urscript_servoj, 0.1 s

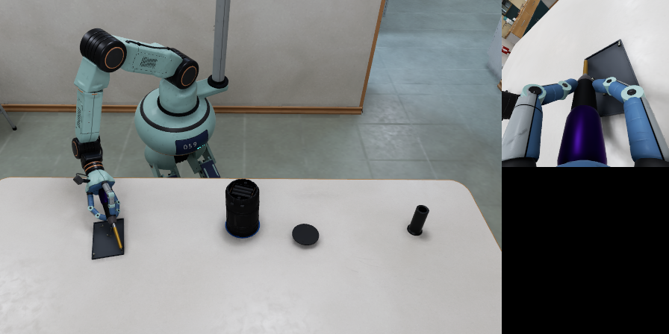R joints 71 47 117 108 69 -3, 309 -425 60, 90 -7 -44, -44 -31 -85, 22, tips 0 -20 145, 16 10 145, -15 10 145. Torso joints 205. Base. Camera 1341 -573 1109, -62 41 -66, 54 84 1
servoj([1.2391, 0.8187, 2.0469, 1.8891, 1.1961, -0.0581])
rq_move(216)
set_thumb([0.000, -0.020, 0.145])
set_index([0.016, 0.010, 0.145])
set_middle([-0.015, 0.010, 0.145])
set_torso([0.205])
set_base([0.000, 0.000, 0.0000])

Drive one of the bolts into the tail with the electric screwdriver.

servoj([1.2381, 0.7475, 2.0568, 1.8418, 1.1314, 0.0061])
rq_move(219)
set_thumb([0.002, 0.009, 0.127])
set_index([-0.021, -0.015, 0.111])
set_middle([0.018, -0.008, 0.118])
set_base([0.000, 0.000, -0.0001])
